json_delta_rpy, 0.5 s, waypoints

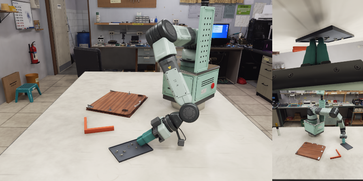R -99 494 23, 60 54 -59, -67 74 -1, 6. Camera -596 1012 487, 67 -66 -33, -70 -72 1

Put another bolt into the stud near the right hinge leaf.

{"arm": {"position": {"x": -0.2, "y": 1.0, "z": 12.3}, "rotation": {"roll": -1.3, "pitch": 1.6, "yaw": 0.0}, "grip": 0.08}}
